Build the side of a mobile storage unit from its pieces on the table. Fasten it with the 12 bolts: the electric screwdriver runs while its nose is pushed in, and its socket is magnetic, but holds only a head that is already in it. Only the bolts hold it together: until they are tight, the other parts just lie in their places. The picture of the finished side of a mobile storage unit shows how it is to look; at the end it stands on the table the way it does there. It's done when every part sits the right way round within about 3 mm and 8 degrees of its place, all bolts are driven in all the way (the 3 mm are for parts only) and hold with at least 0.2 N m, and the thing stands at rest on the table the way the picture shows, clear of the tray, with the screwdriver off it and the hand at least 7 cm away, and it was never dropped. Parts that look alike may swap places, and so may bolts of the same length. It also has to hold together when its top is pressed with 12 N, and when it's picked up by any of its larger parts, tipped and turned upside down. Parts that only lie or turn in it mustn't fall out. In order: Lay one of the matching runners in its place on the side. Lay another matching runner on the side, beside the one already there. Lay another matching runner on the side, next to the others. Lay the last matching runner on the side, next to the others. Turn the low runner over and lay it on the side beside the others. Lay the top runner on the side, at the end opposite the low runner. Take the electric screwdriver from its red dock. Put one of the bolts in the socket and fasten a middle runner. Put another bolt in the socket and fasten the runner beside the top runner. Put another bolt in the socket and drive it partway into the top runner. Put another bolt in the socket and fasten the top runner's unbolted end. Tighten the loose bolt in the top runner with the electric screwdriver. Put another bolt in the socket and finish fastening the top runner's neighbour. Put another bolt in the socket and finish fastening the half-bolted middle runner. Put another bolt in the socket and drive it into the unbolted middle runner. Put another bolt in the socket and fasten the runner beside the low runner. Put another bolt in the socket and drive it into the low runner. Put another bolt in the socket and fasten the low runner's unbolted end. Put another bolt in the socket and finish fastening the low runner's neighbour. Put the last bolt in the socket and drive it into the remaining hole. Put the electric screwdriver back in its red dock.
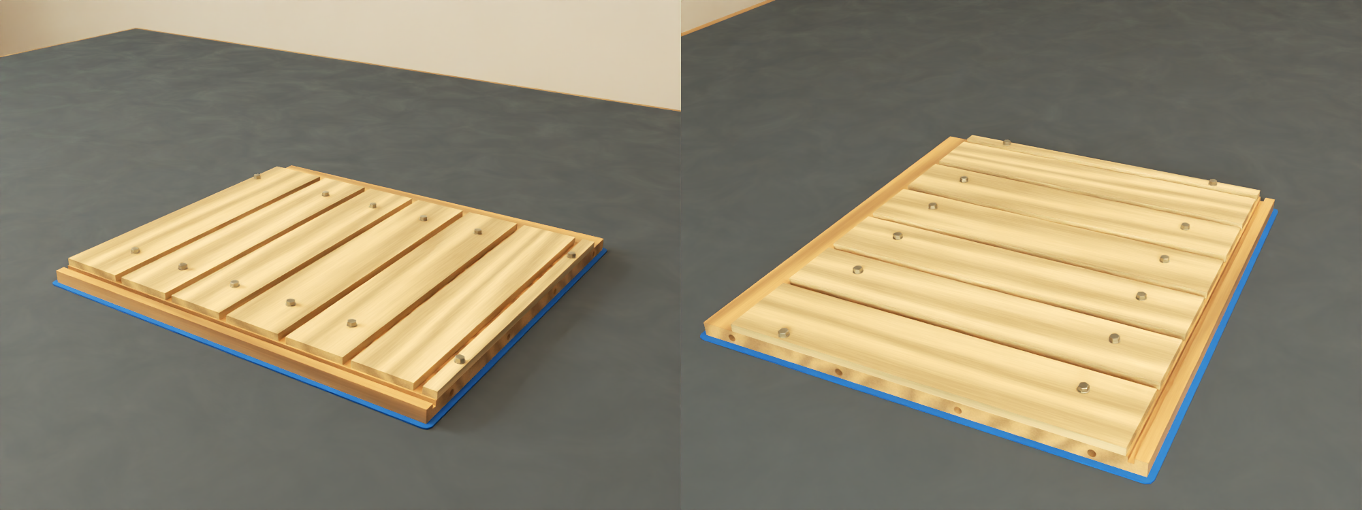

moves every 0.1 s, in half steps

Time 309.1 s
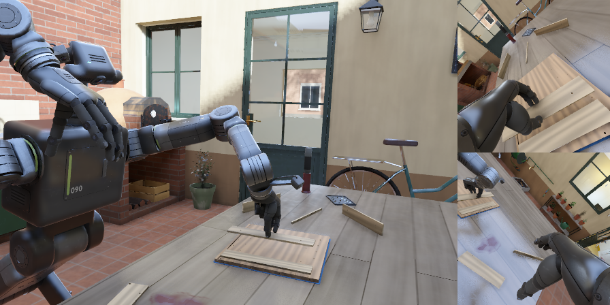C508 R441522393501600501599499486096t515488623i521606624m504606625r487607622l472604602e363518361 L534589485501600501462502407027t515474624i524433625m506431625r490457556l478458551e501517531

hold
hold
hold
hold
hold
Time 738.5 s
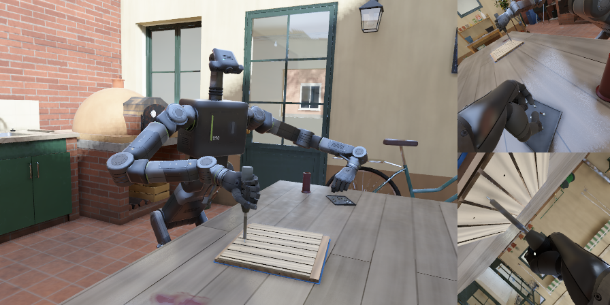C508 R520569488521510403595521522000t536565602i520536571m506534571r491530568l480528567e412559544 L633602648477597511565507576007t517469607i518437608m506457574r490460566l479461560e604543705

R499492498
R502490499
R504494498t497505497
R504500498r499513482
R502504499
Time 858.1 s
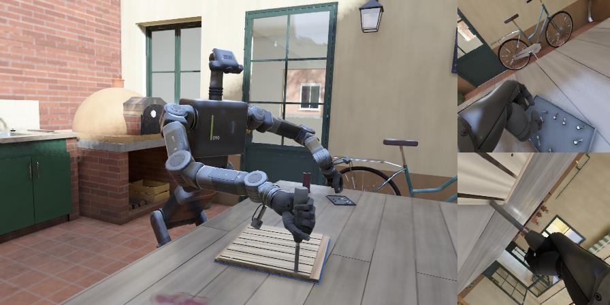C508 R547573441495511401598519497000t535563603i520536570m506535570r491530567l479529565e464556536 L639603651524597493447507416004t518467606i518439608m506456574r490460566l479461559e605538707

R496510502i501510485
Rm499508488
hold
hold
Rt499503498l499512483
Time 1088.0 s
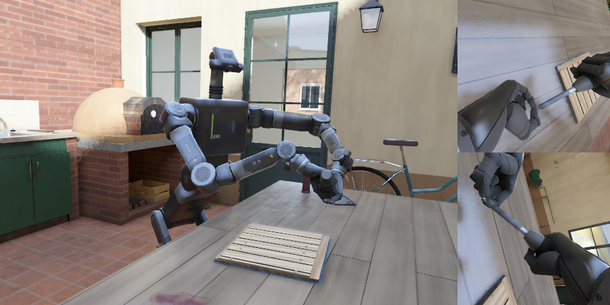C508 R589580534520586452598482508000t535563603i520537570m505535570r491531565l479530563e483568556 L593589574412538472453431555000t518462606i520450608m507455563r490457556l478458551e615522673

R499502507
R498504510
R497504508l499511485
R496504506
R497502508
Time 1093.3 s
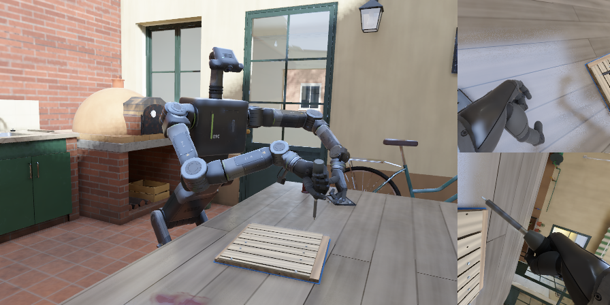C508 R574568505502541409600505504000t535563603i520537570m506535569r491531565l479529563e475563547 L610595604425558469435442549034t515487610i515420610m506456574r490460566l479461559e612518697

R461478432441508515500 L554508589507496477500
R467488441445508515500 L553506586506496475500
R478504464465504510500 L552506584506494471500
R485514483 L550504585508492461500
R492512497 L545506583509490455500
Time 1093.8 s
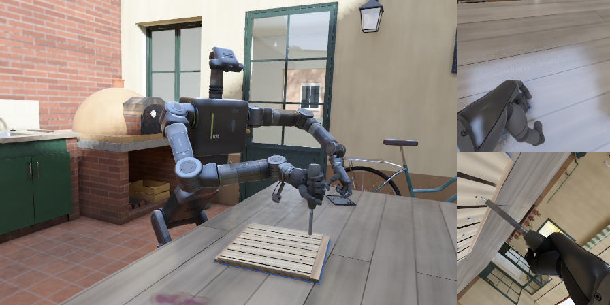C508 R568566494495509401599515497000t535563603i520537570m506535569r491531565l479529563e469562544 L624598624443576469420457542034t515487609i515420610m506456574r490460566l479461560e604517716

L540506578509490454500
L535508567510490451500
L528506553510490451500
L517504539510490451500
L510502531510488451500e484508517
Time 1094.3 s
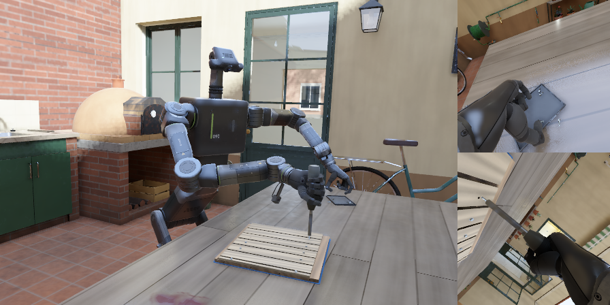C508 R568567494495509401599515497000t535563603i520537570m506535569r491531565l479529563e469563544 L634601642487596474405496531034t515487609i515420610m506456574r490460566l479461560e595517728

Re502498499 L506500522509490454500
Ri502509485 L503498512505494469500e498506501
hold
hold
Rl500512485
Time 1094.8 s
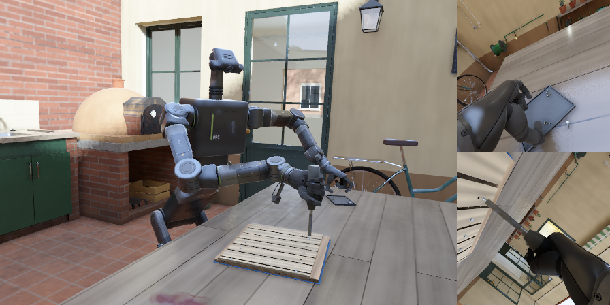C508 R568567494496509401599515497000t535563603i520537570m506535569r491531565l479529563e469563543 L636601644506597476405512527034t515487609i515420610m506456574r490460566l479461560e594518729

Rm500508488
Ri501509485l499511485
hold
hold
hold
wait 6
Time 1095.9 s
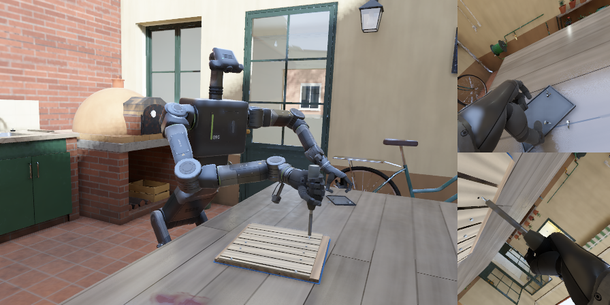C508 R568567494495509401599515497000t535563602i520537570m505535570r491531565l479530563e469563543 L636601644506597476405512527034t515487609i515420610m506456574r490460566l479461560e594518729

hold
R495498498
R493500495
R492502493m500507487
R494504496r499513489
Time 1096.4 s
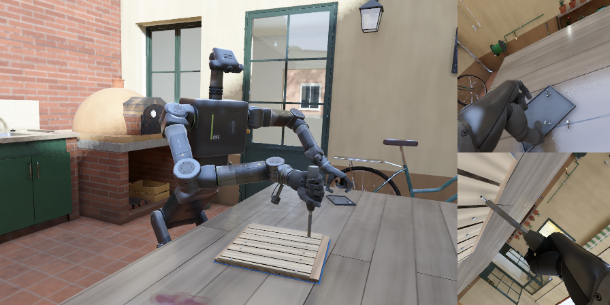C508 R567568493495509401599515497000t535563603i520537570m505535570r491531565l479530563e468563543 L636601644506597476405512527034t515487609i515420610m506456574r490460566l479461560e594518729

R495506498
R497506499
R498496501
R498496501
hold
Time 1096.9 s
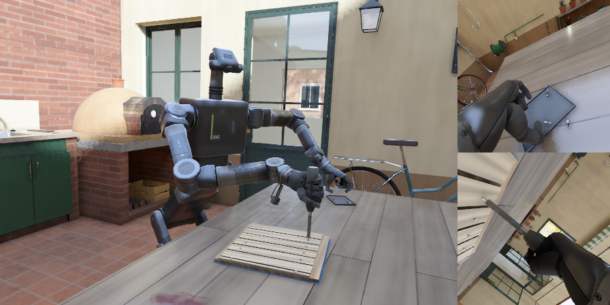C508 R567568493495510401599515497000t535563603i520537570m505535570r491531565l479530563e468564543 L636601644506597476405512527034t515487609i515420610m506456574r490460566l479461560e594518729

hold
Rr499512488
hold
R497496499
R497498499
R498500496
R501502497
hold
R498502501r498512488
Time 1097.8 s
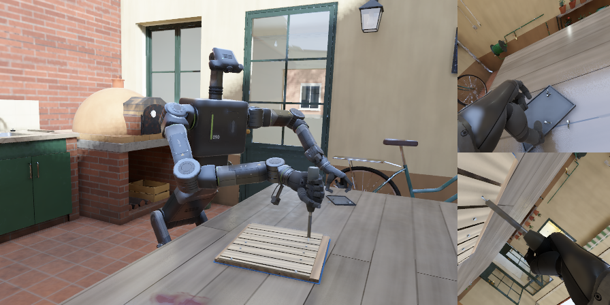C508 R567568493495510401599515497000t535563603i520537570m505535570r491531565l479530563e468563543 L636601644506597476405512527034t515487609i515420610m506456574r490460566l479461560e594518729

R497500504
R495500503
R493500499
R496500495
R500498496
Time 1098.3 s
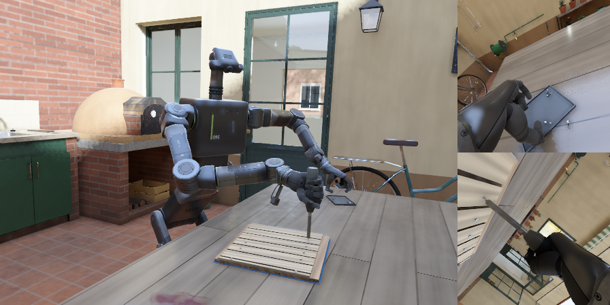C508 R566569493495510401599514497000t535563602i520537570m505535570r491531565l479530563e467564543 L636601644506597476405512527034t515487609i515420610m506456574r490460566l479461560e594518729

R502494499
R501496502
R498498501
R496500500
hold
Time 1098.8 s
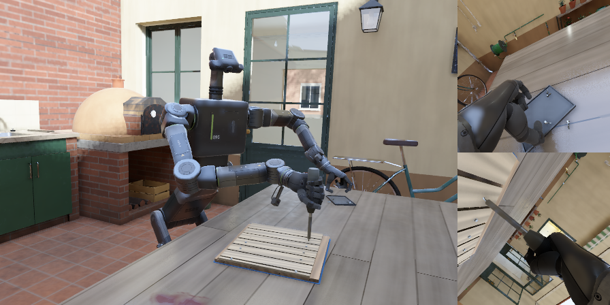C508 R567569493495510401599515497000t535563602i520537570m505535570r491531565l479530563e468564544 L636601644506597476405512527034t515487609i515420610m506456574r490460566l479461560e594518729

hold
hold
hold
Re508542539
R497500499
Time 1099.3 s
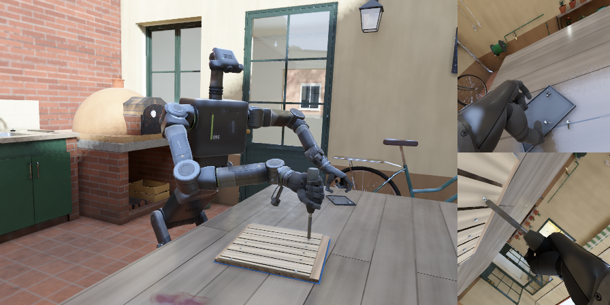C508 R567569493495510401599514497000t535563603i520537570m505535570r491531565l479530563e468567546 L636601644506597476405512527034t515487609i515420610m506456574r490460566l479461560e594518729

R496506502r499513488
R497502499
R497508499
R497512499
hold
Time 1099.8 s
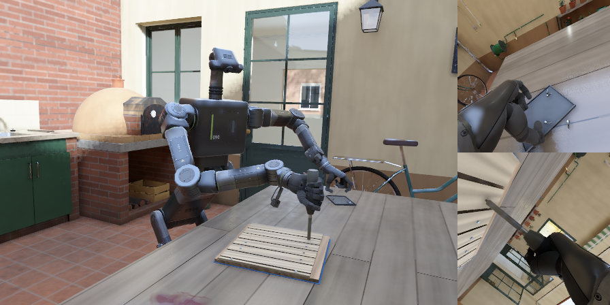C508 R567571493496510401599514497000t535563602i520537570m505535570r491531565l479530563e469570549 L636601644506597476405512527034t515487609i515420610m506456574r490460566l479461560e594518729

R496508497
R498508496
R498508496
R496508497
R496508497
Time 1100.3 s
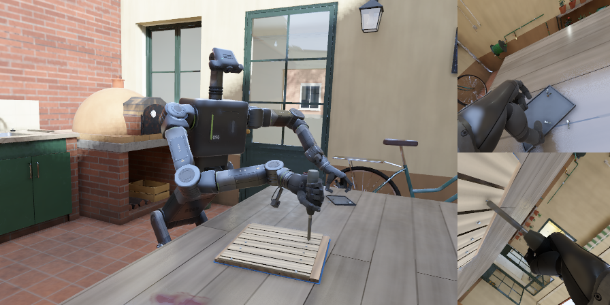C508 R567571493496511401599514497000t535563602i520537570m505535570r491531565l479530563e469570549 L636601644506597476405512527034t515487609i515420610m506456574r490460566l479461560e594518729

R496510497
hold
hold
Rr499513489
R496510497
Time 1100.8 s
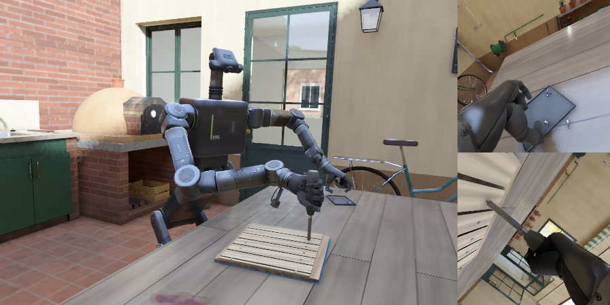C508 R567571493496511401599514497000t535563602i520537570m505535570r491531565l479530563e469570549 L636601644506597476405512527034t515487609i515420610m506456574r490460566l479461560e594518729

hold
hold
R497510499
hold
hold
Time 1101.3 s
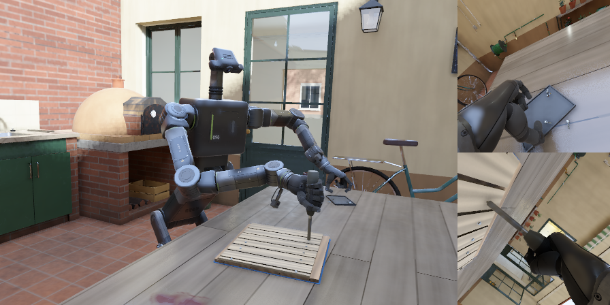C508 R567572493496511401599514497000t535563603i520537570m505535570r491531565l479530563e469570549 L636601644506597476405512527034t515487609i515420610m506456574r490460566l479461560e594518729

R496510497
hold
R496512497r498512488
hold
hold
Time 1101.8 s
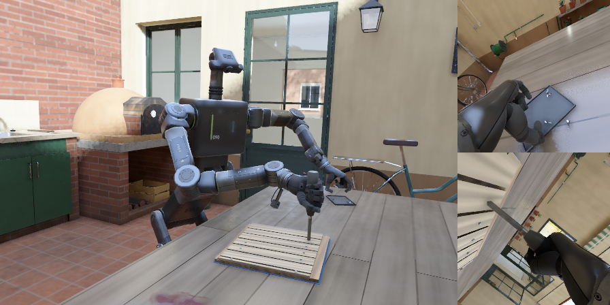C508 R567572493496511401599514497000t535563603i520537570m505535570r491531565l478530563e469570549 L636601644506597476405512527034t515487609i515420610m506456574r490460566l479461560e594518729

hold
hold
hold
hold
hold
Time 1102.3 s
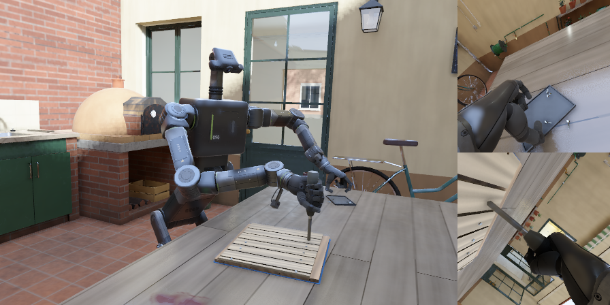C508 R567572493496511401599514497000t535563603i520537570m505535570r491531565l478530563e469570549 L636601644506597476405512527034t515487609i515420610m506456574r490460566l479461560e594518729

R496512497
hold
hold
Rm501507487r499513488
hold
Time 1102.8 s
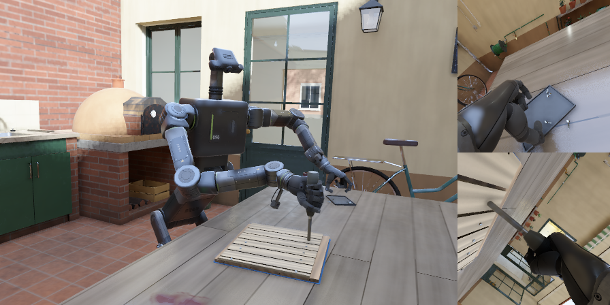C508 R567572493496511401599514497000t535563603i520537570m505535570r491531565l478530563e469570549 L636601644506597476405512527034t515487609i515420610m506456574r490460566l479461560e594518729

hold
hold
hold
R497512499
hold
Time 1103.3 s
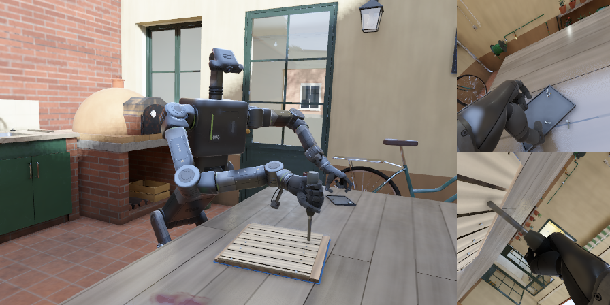C508 R567572493496511401599514497000t535563602i520537570m506535570r491531565l479530563e469570549 L636601644506597476405512527034t515487609i515420610m506456574r490460566l479461560e594518729

hold
R496510497i502509484
hold
Rm500507487
R496512497
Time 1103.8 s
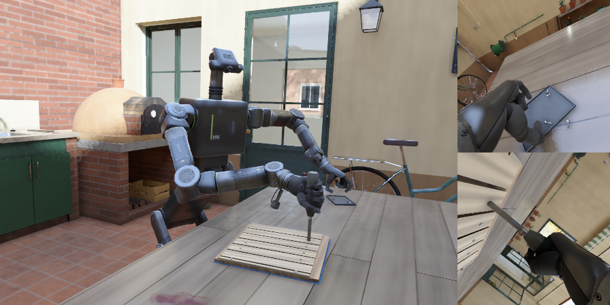C508 R567572493496511401599514498000t535563603i520537570m506535570r491531565l479530563e469570549 L636601644506597476405512527034t515487609i515420610m506456574r490460566l479461560e594518729

R496512497
hold
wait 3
R497510499
R498502501i501509485
R497492504
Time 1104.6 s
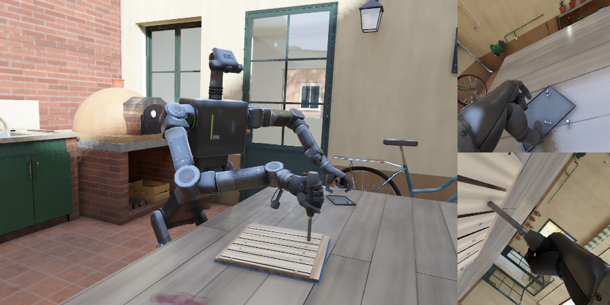C508 R567572493496511401599514497000t535563603i520537570m506535569r491531565l478530563e469570549 L636601644506597476405512527034t515487609i515420610m506456574r490460566l479461560e594518729

R497474504
R499462503
R499460503l500512485
hold
Rl499511485
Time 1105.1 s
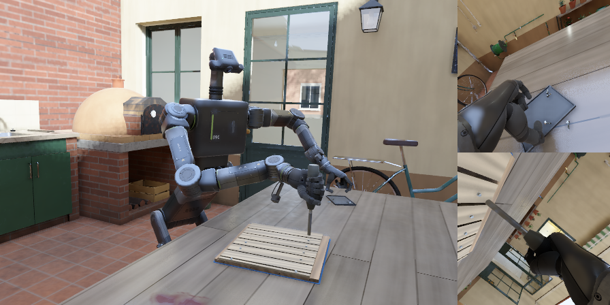C508 R567566493495510401599515497000t535563602i520537570m506535569r491531565l479530563e469569548 L636601644506597476405512527034t515487609i515420610m506456574r490460566l479461560e594518729

hold
hold
Rm500508488
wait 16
Rm499507487
hold
hold
hold
hold
Rm500507487
hold
hold
hold
hold
Rm501507487
hold
hold
hold
hold
hold
hold
hold
hold
hold
hold
Rm500507487
hold
hold
hold
hold
hold
Rr498512489
hold
hold
hold
hold
hold
hold
hold
Rm499508488
hold
hold
hold
Rm500507487
hold
hold
hold
hold
Rm501507487r499512488 L495502494500506500500
L489514483500516500500
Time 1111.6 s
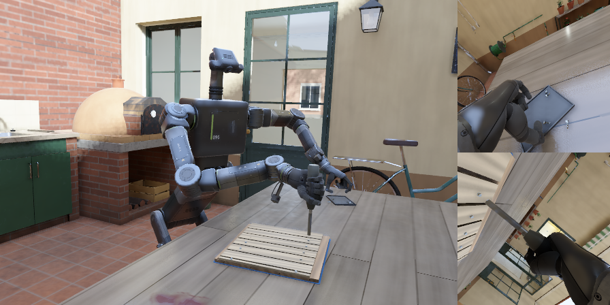C508 R567566493495509401599515497000t535563602i520537570m505535570r491531565l479530563e469569548 L636601643505597476406512530034t515487609i515420610m506456574r490460566l479461560e594518729

L489522477500520500500
L491524482500516500500
L493518490500510500500
L494508496
hold
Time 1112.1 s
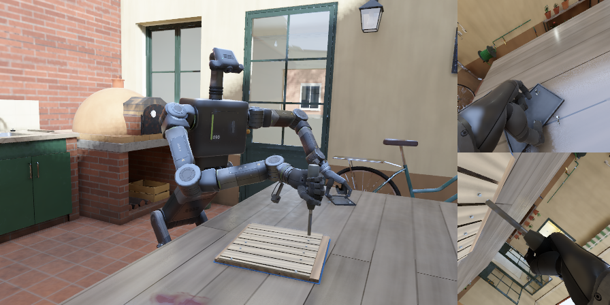C508 R567567493495509401599515497000t535563602i520537570m506535570r491531565l479530563e469569548 L634607639502597476409512540034t515487609i515420610m506456574r490460566l479461560e598518725

hold
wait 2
L500500500
L500502500
L500504500
Rm500508488 L498506501
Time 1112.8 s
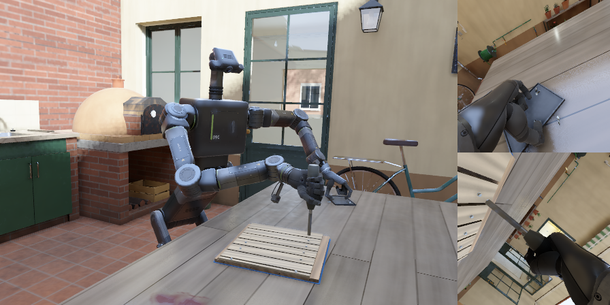C508 R567567493495509401599515497000t535563602i520537570m506535570r491531565l479530563e469569548 L635607639502597476409512540034t515487609i515420610m506456574r490460566l479461560e598518724

L497506499
L498496501
L498496501
hold
Rr499513489
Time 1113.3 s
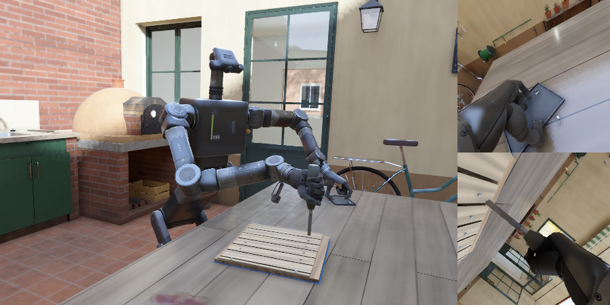C508 R567567493495509401599515497000t535563602i520537570m506535570r491531565l479530563e469569548 L635608639502597476409512540033t515486609i515420610m506456574r490460566l479461560e598518724

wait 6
Rm499507487
hold
Lt500501500
L498500501
Rm500507487 L502502499
Rr498512488 L506502499
L513500498
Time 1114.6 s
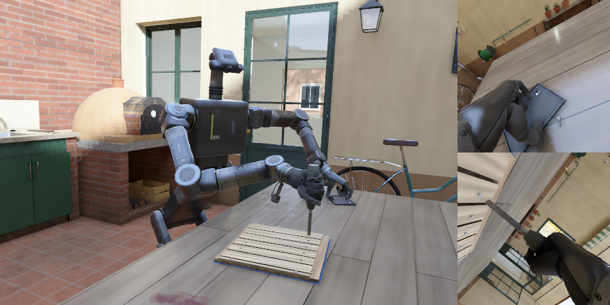C508 R567567493495509401599515497000t535563603i520537570m505535570r491531565l479530563e469569548 L636608639502597476409512540034t515487609i515420610m506456574r490460566l479461560e598519724

L515498499t500501501
L517496498
L516496501
Rm501507487 L516496501t500499500
L512490501
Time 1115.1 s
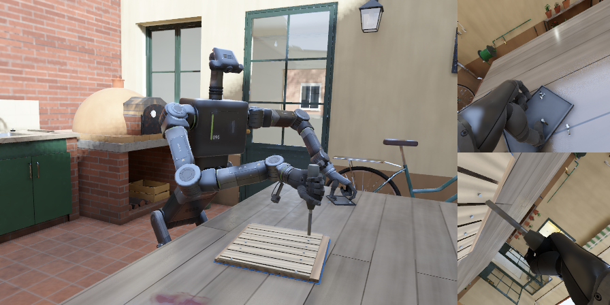C508 R567567493495509401599515497000t535563602i520537570m506535570r491531565l479530563e469569548 L640608639502597476409512540034t515487610i515420610m506456574r490460566l479461560e599519722

L504480500i500501499
L497474504t501495497i501506498
L494474505t502489497i502511498
L491480509t501489497i501511498
L494488514t501490499i501510499
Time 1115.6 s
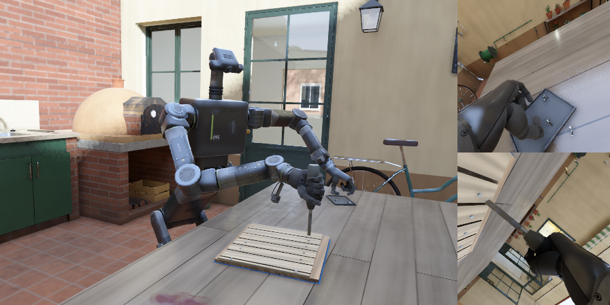C508 R567566493495509401599515497000t535563602i520537570m506535570r491531565l479530563e469569548 L640603640502597476409512540020t517478607i517430608m506456574r490460566l479461560e597518726

Rr499513488 L493494517t501493500i501505500
L494494516i501505500
L494492514t500496500i500505500
Rm500507487 L494492514t499501499i500503499
L494494514t500494496i502511495m500500498r500499498l500500498
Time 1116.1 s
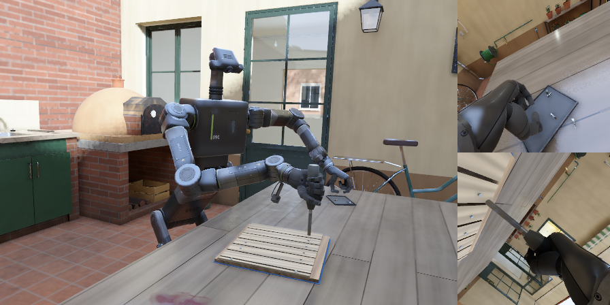C508 R567567493495509401599515497000t535563603i520537570m506535570r491531565l479530563e469569548 L639602645502597476409512540008t517470606i518439607m507456574r490460566l479461559e594518729

L494494514t502485492i504518490m500500497r500500497
L494494514t503482491i504518490m500500497l501500497
L494494516t501489495i501507497m500500497r500500497l501499497
L494494514t499505503i498490505m500500502r500500502l500500502
L494494514t499506503i498490505m500500504l500500502
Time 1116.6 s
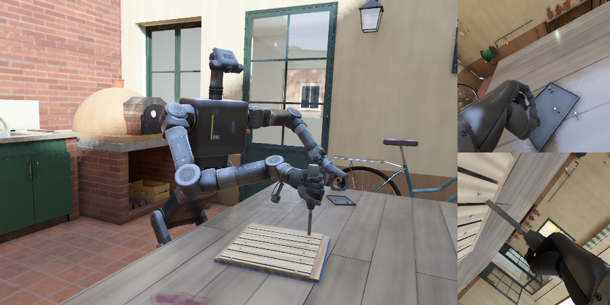C508 R567567493495509401599515497000t535563602i520537570m506535570r491531565l479530563e469569548 L638601648502597476409512540000t518460603i521448603m507456570r491460562l479460556e591517733

L494496512t499507504r499499503
Lr500500502l500500501
Lt500501501r500500501l500500501
hold
hold
hold
hold
hold
hold
Rm499507487
hold
hold
hold
hold
hold
Rm500508487
hold
hold
hold
Rm501507488
hold
hold
Rr498513489
hold
hold
hold
hold
hold
hold
Rm500507487
hold
hold
Rr499512488
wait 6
Rl500512485
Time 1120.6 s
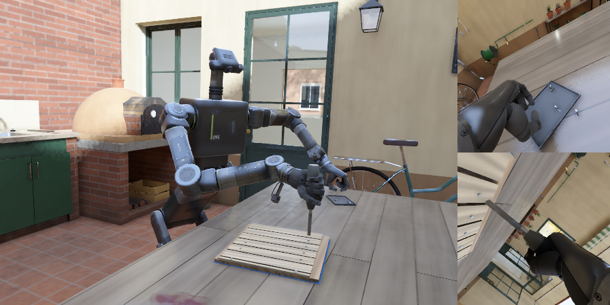C508 R567567493495509401599515497000t535563602i520537570m506535570r491531565l479530563e469569548 L638601649502597476409512540004t517467606i518439608m507456574r490460566l479461559e590517734

L505494487502510499500
L519486457507534497500
L531480436510550493500
Rm499508488 L531478436508550494500
L526480443508546494500
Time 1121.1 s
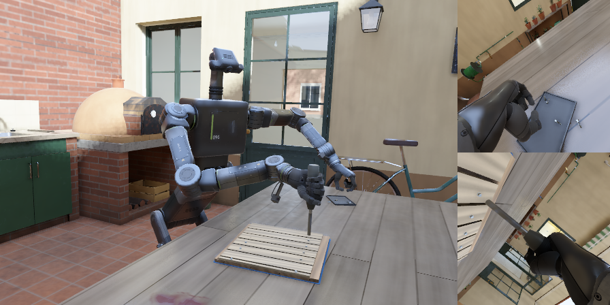C508 R567567493495509401599515497000t535563602i520537570m506535570r491531565l479530563e469569548 L642599640499598481422512562004t517467606i518439608m507456574r490460566l479461559e596516726

Rl499511485 L523480447506542495500
L524480448507542497500
L526482448509544496500
Rm500507487 L528482442508548494500
L532480433510556493500
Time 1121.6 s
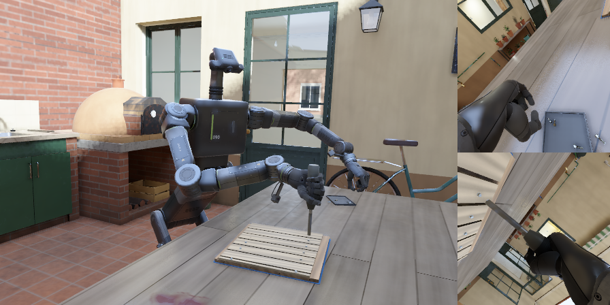C508 R567567493495509401599515497000t535563602i520537570m505535570r491531565l479530563e469569548 L650595627497599489452508587004t517467606i518439608m507456574r490460566l479461559e605520714

Rl499511485 L531476431510562493500
L520480441510566493500
L508488461511566495500
Rm501507487 L497494484508564498500
L491498500507564501500
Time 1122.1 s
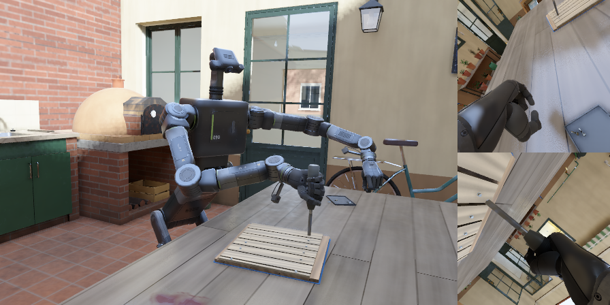C508 R567567493495510401599515497000t535563602i520537570m505535570r491531565l479530563e469569548 L655591613498600500507500600004t517467606i518439608m507456574r490460566l479461559e613525692

L486502509507566501500
L481504511507566501500
L478506515508566503500
L477508520508564503500
L474506524508564503500
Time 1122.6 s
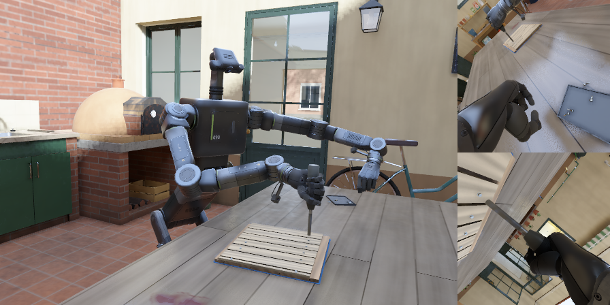C508 R567567493495509401599515497000t535563602i520537570m506535570r491531565l479530563e469569548 L652593616498600507562496579004t517467606i518439608m507456574r490460566l479461559e614528677

L473506527508564503500
L472506525508564503500e500498453
L471506523510566502500
L473506522510566502500
Rm500508488 L473508522508566503500
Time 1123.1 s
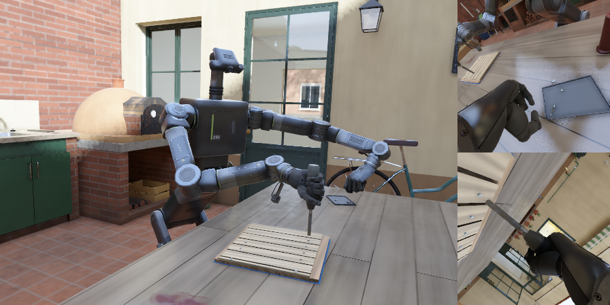C508 R567567493495509401599515497000t535563602i520537570m506535570r491531565l479530563e469569548 L645596623502599515597494525004t517467606i518439608m507456574r490460566l479461559e614529667

L473508522508564503500
L471508523508564503500e500494491
L469506524508564503500
L468506522508564503500
L468506522508564503500
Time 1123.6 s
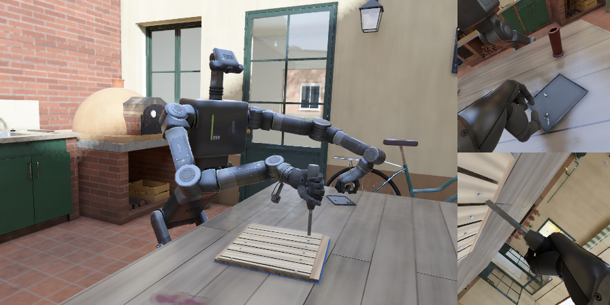C508 R567567493495509401599515497000t535563602i520537570m506535570r491531565l479530563e469569548 L638599628510598518594497467004t517467606i518439608m507456574r490460566l479461559e614528667

L469506524508564503500
L470506526508564503500e502490513
L470506526508564503500
L472506525508564503500
L474506524508564503500
